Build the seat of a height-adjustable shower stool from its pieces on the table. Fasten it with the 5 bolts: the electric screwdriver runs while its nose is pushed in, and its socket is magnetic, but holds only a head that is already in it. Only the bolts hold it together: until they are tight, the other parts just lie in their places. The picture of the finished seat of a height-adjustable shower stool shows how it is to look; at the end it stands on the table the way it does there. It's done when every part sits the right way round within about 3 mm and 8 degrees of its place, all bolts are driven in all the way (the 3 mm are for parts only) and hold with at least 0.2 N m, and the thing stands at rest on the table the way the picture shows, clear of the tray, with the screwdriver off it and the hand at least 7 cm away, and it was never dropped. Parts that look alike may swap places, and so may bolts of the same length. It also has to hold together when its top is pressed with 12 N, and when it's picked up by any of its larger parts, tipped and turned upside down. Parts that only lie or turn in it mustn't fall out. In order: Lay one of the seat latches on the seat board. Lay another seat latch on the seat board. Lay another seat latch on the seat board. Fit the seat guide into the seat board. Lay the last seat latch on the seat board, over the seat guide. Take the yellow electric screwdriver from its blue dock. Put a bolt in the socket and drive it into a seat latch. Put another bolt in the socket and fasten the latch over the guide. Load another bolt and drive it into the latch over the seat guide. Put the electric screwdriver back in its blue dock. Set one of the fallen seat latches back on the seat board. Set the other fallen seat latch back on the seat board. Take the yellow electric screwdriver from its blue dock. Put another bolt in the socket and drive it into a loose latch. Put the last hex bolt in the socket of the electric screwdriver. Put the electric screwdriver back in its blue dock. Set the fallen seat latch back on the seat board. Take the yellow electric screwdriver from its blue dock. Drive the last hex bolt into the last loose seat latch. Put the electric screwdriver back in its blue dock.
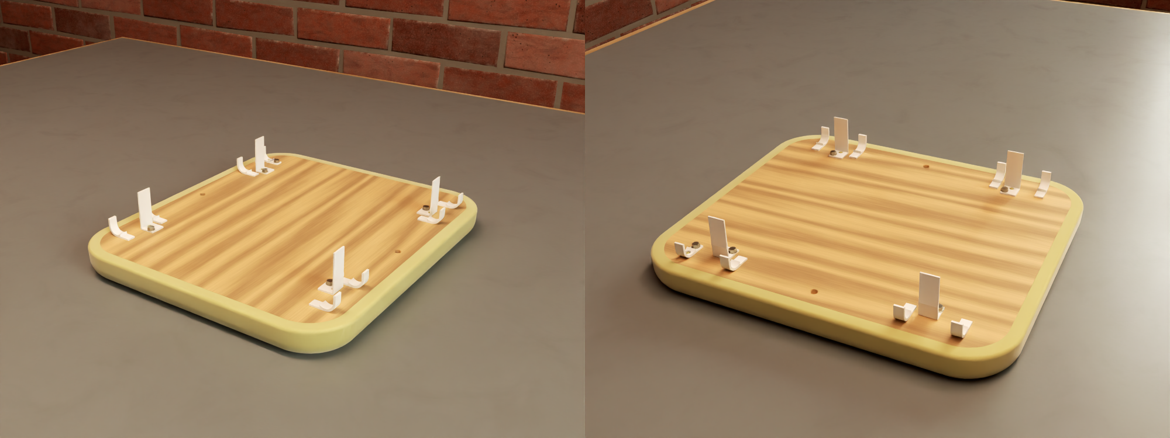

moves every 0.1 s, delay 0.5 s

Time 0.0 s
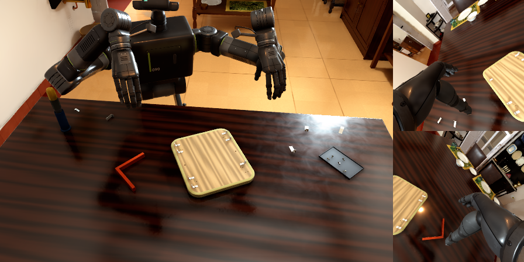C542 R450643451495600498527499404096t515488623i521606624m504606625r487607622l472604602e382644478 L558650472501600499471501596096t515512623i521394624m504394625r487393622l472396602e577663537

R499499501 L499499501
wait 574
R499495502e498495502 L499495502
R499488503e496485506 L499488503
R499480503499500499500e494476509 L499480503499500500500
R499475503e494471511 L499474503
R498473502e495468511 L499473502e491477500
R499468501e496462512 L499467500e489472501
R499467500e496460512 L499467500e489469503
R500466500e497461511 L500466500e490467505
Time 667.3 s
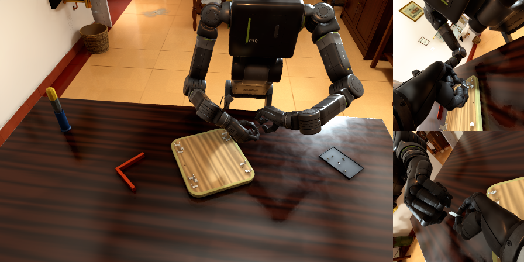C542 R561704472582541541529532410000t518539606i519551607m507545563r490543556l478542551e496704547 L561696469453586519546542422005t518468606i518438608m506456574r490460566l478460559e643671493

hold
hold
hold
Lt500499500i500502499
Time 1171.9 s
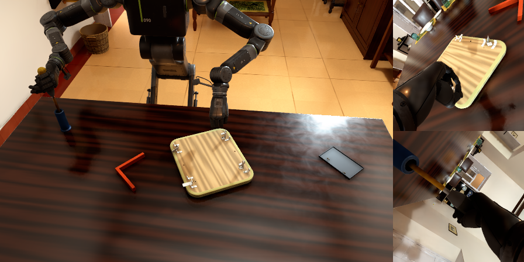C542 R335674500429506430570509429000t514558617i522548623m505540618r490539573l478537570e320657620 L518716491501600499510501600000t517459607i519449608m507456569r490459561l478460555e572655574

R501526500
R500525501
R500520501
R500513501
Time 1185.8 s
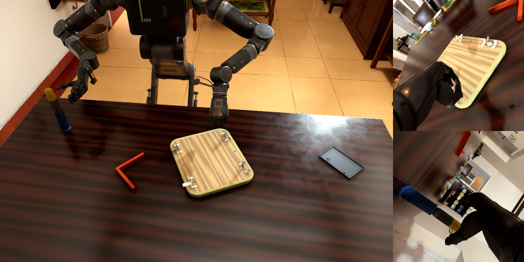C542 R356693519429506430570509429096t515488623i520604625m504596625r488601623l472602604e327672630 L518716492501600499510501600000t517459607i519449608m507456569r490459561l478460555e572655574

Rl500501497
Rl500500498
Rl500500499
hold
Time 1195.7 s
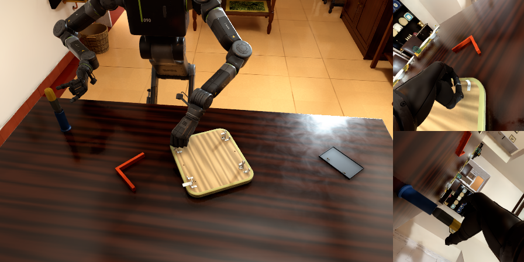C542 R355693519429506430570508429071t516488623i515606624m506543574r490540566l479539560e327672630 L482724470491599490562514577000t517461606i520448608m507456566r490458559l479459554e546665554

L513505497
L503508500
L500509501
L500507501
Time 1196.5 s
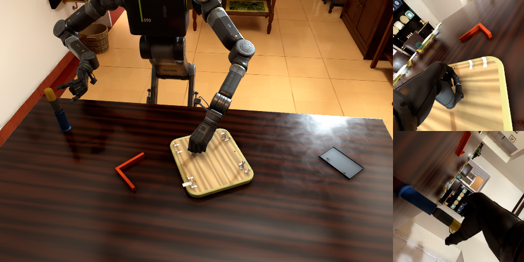C542 R355693519429506430570509429071t516488623i515606624m506543574r490540566l479539560e327672630 L499726465490599490563514577000t517461606i520448608m507456566r490458559l479459554e549665556

hold
Lt500498499i500502499
Lt500499500i500501500
Lt500501500i500499500
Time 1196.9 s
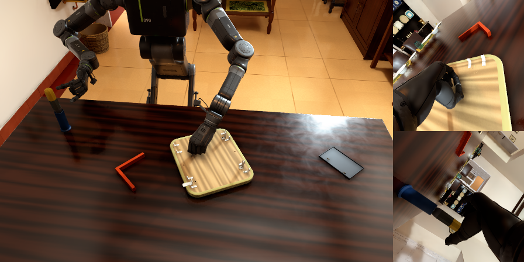C542 R355693519429506430570509429071t516488623i515606624m506543574r490540566l479539560e327672630 L499728465490599490562514577000t517461606i520448608m507456566r490458559l479459554e548666556

Lt500502500i500498500
Lt500503500i500498500
Lt500503500i500497500
Lt500505500i499493500m500500502r500500502l500500502
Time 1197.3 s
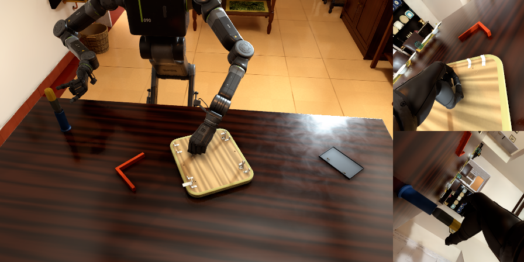C542 R355693519429506430570509429071t516488623i515606624m506543574r490540566l479539560e327672630 L499728465490599490562514577000t517461606i519448608m507456566r490458559l479459554e548666556

Lt500503500m500500505r500501504
Lm499500506r500501504l500500503
Lm499500505r500502503
Lr500500502l500500502
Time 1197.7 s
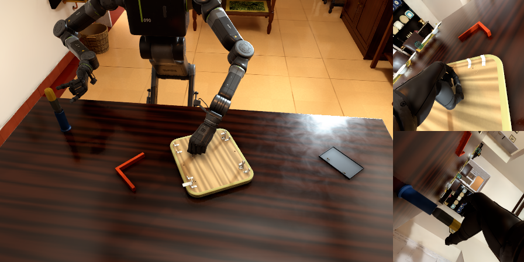C542 R355693519429506430570509429071t516488623i515606624m506543574r490540566l479539560e327672630 L499728465490599490562514577000t517463606i519446608m507456566r490458559l479459554e548666556

Lr500500502
Lm500500501r500500502l501501502
hold
Ll500501501
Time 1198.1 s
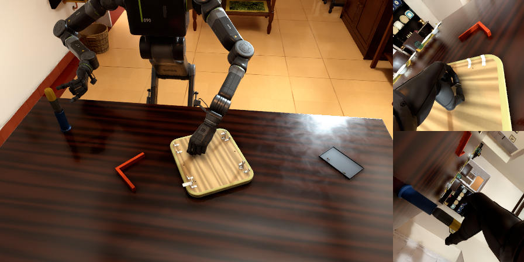C542 R355693519429506430570509429071t516488623i515606624m506543574r490540566l479539560e327672630 L499728465490599490562514577004t517467606i518439608m506456572r490459563l478460556e548666556

hold
L500498500
L500490500
L501482501
L501480501
L501484501e506490498
L500490500
hold
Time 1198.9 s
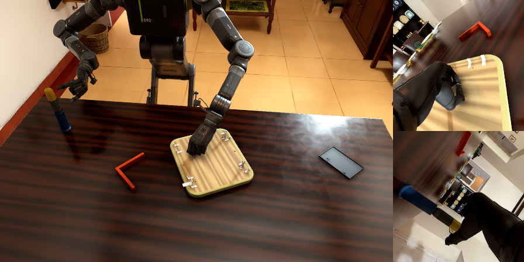C542 R355693519429506430570509429071t516488623i515606624m506543574r490540566l479539560e327672630 L499728465490599490562514577004t517467606i518439608m506457574r490460566l478461559e548666556

hold
hold
hold
hold
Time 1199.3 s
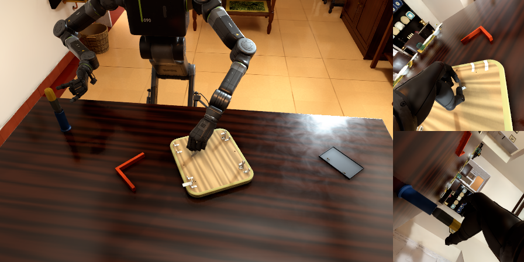C542 R355693519429506430570509429071t516488623i515606624m506543574r490540566l479539560e327672630 L499721465491599490563514577004t517467606i518439608m506457574r490460566l478461559e551663555

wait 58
L500499501500498500500
L500499501500493500500
L501499501500487500500
L502499502500483500500
L502499502500481500500
L502499502500481500500
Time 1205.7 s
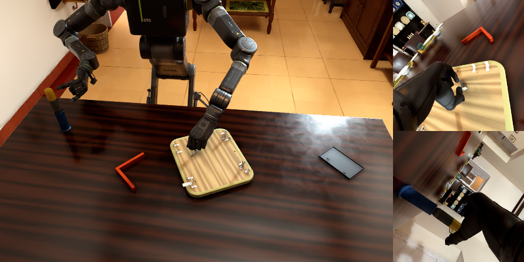C542 R355693519429506430570509429071t516488623i515606624m506543574r490540566l479539560e327672630 L499720465490599490562514577004t517467606i518439608m506457574r490460566l478461559e551662555

L501499502500481500500
L502500502500480500500
L502500502500480500500
L502500502500481500500
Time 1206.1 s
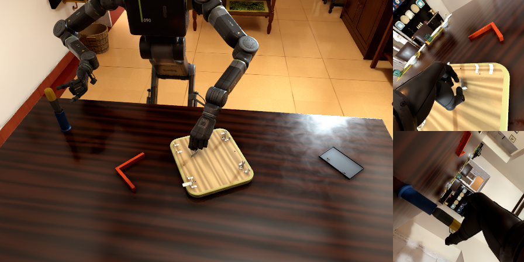C542 R355693519429506430570509429071t516488623i515606624m506543574r490540566l479539560e327672630 L500720465493599488546514588004t517467606i518439608m506457574r490460566l478461559e553661556

L501499501500481500500t500501500i499499499
L501500501500481500500
L501500501500481499500
L501500501500480499500
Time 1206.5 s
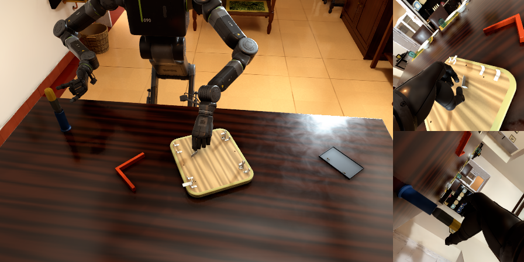C542 R355693519429506430570509429071t516488623i515606624m506543574r490540566l479539560e327672630 L500721466496599487519514597004t517467606i518439608m506457574r490460566l478461559e553664558

L502499501500480500500
L502499501500481500500e487503493
L502499501500481500500
L502499501500481499500
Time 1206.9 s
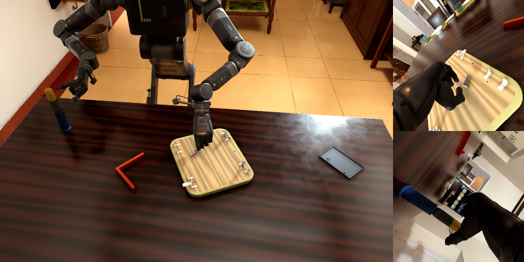C542 R355693519429506430570508429071t516488623i515606624m506543574r490540566l479539560e327672630 L501721467500599486492514599005t517468606i518438607m506456574r490460566l478461559e550668558

L502499502500481499500t500501500
L502499501500481500500
L502499501500481500500
L502499502500481500500
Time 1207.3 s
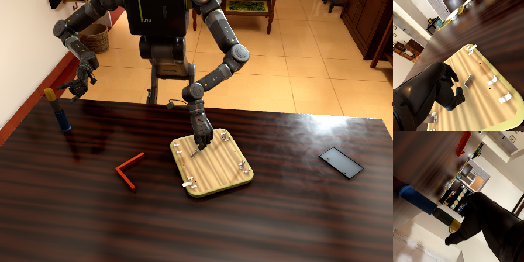C542 R355694519429506430570509429071t516488623i515606624m506543574r490540566l479539560e327672630 L501721467504599487464514592005t517468606i518438607m506456574r490460566l478461559e544671556

L502499502500483500500i500499500
L502499501500487500500
L501499500500492500500
hold
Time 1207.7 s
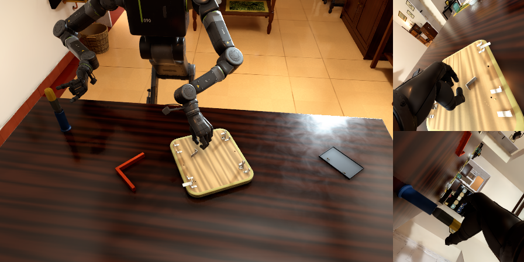C542 R355693519429506430570508429071t516488623i515606624m506543574r490540566l479539560e327672630 L502720467507599488440514578006t517468606i518438607m506456574r490460566l478461559e537673553

hold
hold
hold
hold
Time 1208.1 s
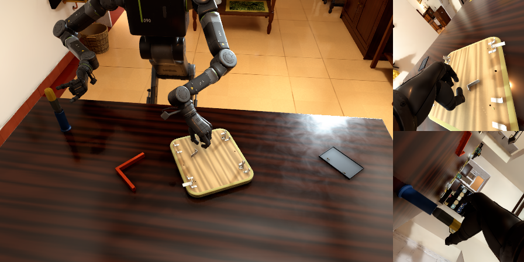C542 R355693519429506430570508429071t516488623i515606624m506543574r490540566l479539560e327672630 L502720468510599490424514563006t517469606i518437607m506456574r490460566l478461559e529674551

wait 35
L496502496
L490506490501499500500
L488509488
L492511492
L498512496
L500512500
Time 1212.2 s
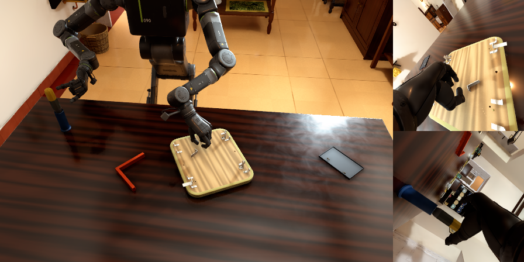C542 R355693519429506430570508429071t516488623i515606624m506543574r490540566l479539560e327672630 L502720468510599490423514562006t517469606i518437607m506456574r490460566l478461559e528673550

L501507501
hold
hold
hold
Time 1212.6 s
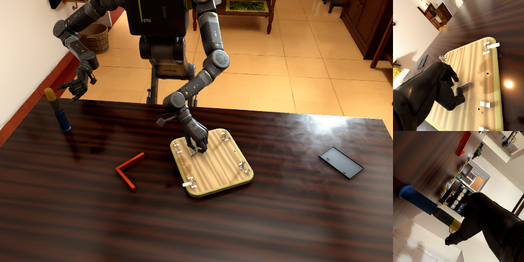C542 R355694519429506430570508429071t516488623i515606624m506543574r490540566l479539560e327672630 L498724464510599492422513562006t517469606i518437607m506456574r490460566l478461559e520673548

hold
hold
Lt500495500i500504500
hold
Li500505500
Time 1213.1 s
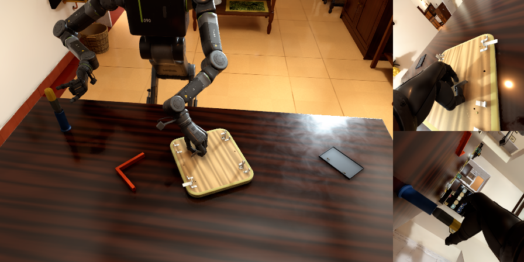C542 R355693519429506430570508429071t516488623i515606624m506543574r490540566l479539560e327672630 L498728463510599491422513562006t517469606i518437607m506456574r490460566l478461559e519674548

Li500505500
Li500505500
Lt500499500i500505500
Lt500498500i500505500
Lt500497500
Lt500496500i500503499
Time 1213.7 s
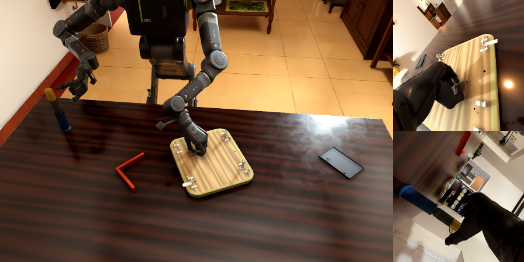C542 R355693519429506430570508429071t516488623i515606624m506543574r490540566l479539560e327672630 L498728463510599491422513562000t517464606i518442608m506457574r490460566l478461559e519674548

Lt500500499i500501499
Lt501499498i501504497m500500499r500500499
Lt501496497i501506496m500500497r500500497l501500497
Lt501495497m500500497
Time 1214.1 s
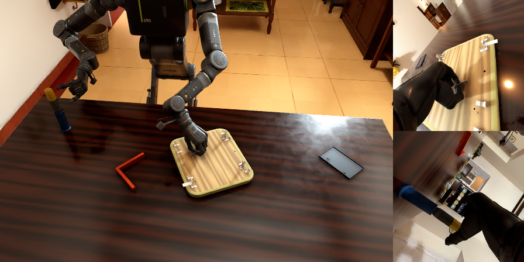C542 R355693519429506430570508429071t516488623i515606624m506543574r490540566l479539560e327672630 L498728463510599491422513562000t517462606i519447608m506457574r490460566l478461559e519674548

Lm500500497r500500497
Lt501495498m500500497r500500497l501500498
Lm500500497r500500497l500500498
Lm500500497r500500497l500500498
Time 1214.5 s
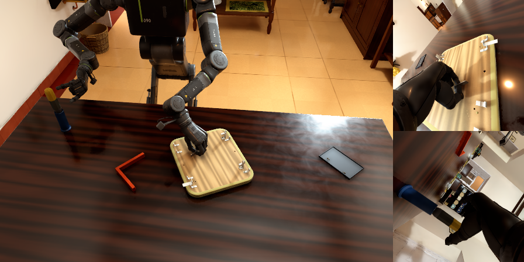C542 R355693519429506430570508429071t516488623i515606624m506543574r490540566l479539560e327672630 L498728463510599491422513562000t517462606i519448607m506457573r490460565l478461559e519674548

Lm500500497r500500497l500500498
Li501505497m500500497l500499498
Lm500500497r500499498l500499498
L501497501t501494497m500499498
L501490501m500499498l500499499e504494498
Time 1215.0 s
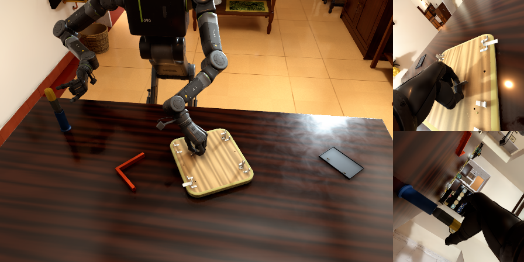C542 R355693519429506430570508429071t516488623i515606624m506543574r490540566l479539560e327672630 L498728463510599491422513562000t518461606i519449607m506457568r490460561l479461555e519674548

L501484501m500499499r499499499
L501481500l500499499
L502486501r499499499
L501490500r500499499
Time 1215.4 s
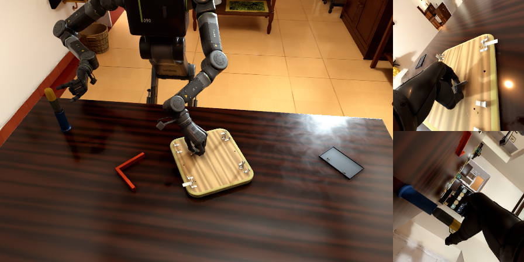C542 R355693519429506430570508429071t516488623i515606624m506543574r490540566l479539560e327672630 L498728463510599491422513562000t518461606i519449607m506456564r491460558l479460552e519674548

Lr500498499
hold
hold
hold
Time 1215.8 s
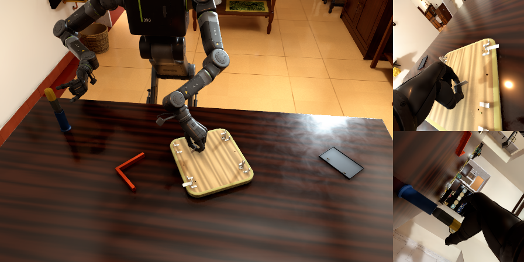C542 R355693519429506430570508429071t516488623i515606624m506543574r490540566l479539560e327672630 L498722463510599491422513562000t518461606i519449607m506455563r490459557l478459551e521671547

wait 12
Li501505498
hold
hold
Li501505497
hold
Li501506497
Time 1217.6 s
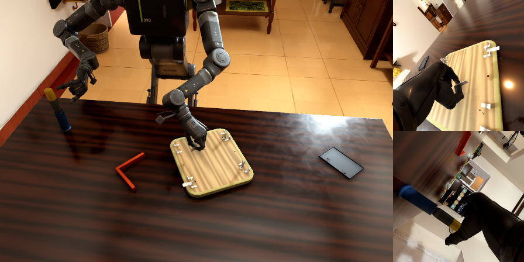C542 R355693519429506430570508429071t516488623i515606624m506543574r490540566l479539560e327672630 L498720463510599491422513562000t518461606i519449607m506455563r490457556l478458551e521671547

hold
hold
hold
hold
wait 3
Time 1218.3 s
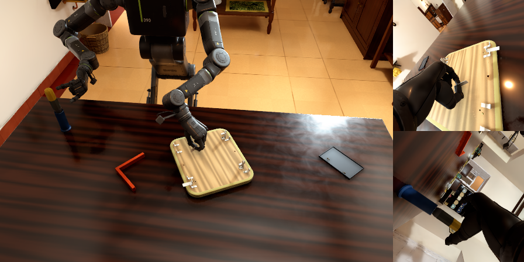C542 R355693519429506430570508429071t516488623i515606624m506543574r490540566l479539560e327672630 L498720463510599491422513562000t518461606i520449608m506455563r490457556l478458551e521671547

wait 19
Rt500506502i500498501
R506498502502497499500t500513502i500493502 L495498506501504503500
R512497504505494497500t500515500i500489502 L488497512502508506500
R516496505508491495500t499512496i499488500 L484496518504511509500
R519495505510488494500t499509491 L481495522505513511500
R521495506511487494500t501511484i500497497 L479493523505514512500
R522495506512487494500t501509487i500494490 L478493523505515512500
R522496505512487493500t501511491i501489482 L478493521505514512500
R521495505512486493500t500511497i501490485 L477494521505515512500e513502506
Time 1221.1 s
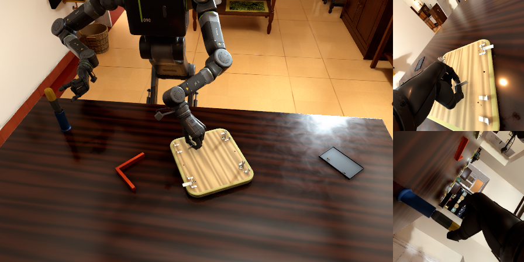C542 R358693519433511427574510434051t516503624i515594627m506543574r490540566l479539560e326670630 L495720466504600493427508567000t518461606i520449608m506455563r490457556l478458551e524672548

R520496505511487493500t501510499i502491492 L476495522505515512500
R520496504511487493500t501509500i501490499 L477495523506514512500
R521496503512487493500i502488500 L477494522506514512500
R520496503512487493500i501490500 L478494521505514512500
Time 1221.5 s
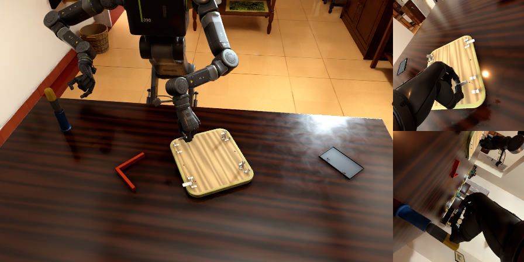C542 R368693521449529419586512450033t516516608i515583619m506543574r490540566l479539560e320659628 L485717476487599501442492581000t518461606i520449608m506455563r490457556l478458551e531675553

R521496504511487493500t500503500i500495500 L477495521505515512500
R521496504511487493500t499496499i500497499 L477494521505515512500
R522496504512487493500t500502497i501492496m501501498r500501498l500500498 L476494522505514512500
R522496504512487493500t501509495i503486493m501500497r500500497 L476494522505514512500
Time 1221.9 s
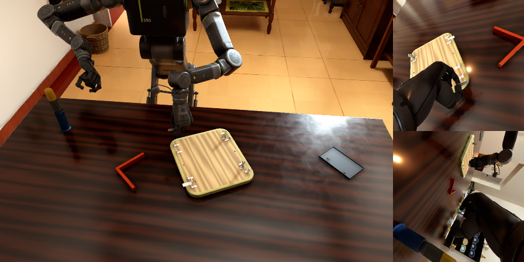C542 R377692523469547417595510470013t517528607i517570608m506543574r490540566l479539560e317650624 L474715486471595513463477590000t518461606i520449608m506455563r490457556l478458551e536676556

R522497504512487493500t502513494i503486493m500500497r500500497l501500497 L476495522505515512500
R521498504512487493500t500497503i499506504m500500503r500500502l500500502 L477495521505515512500
R521497504512487493500t500495503r500500502l500500502 L476494520505514512500
R521497503511487493500t499495504r500500502 L476493520505514512500
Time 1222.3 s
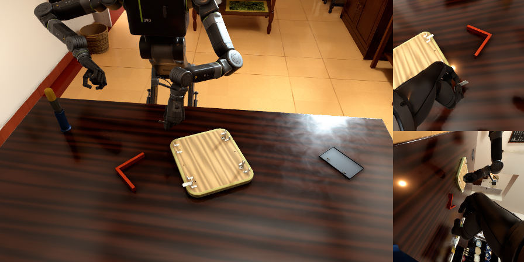C542 R386692525489562422599504489009t517529606i518563607m506543574r490540566l479539559e317646619 L464713495460588527488466593000t518461606i520449608m506455563r490457556l478458551e537678558

R521497503511487494500 L477494521505514512500
R522497503512487494500 L477495522505515512500
R522496503512487493500 L476495523505515512500
R521497502511487493500 L476495521505514512500
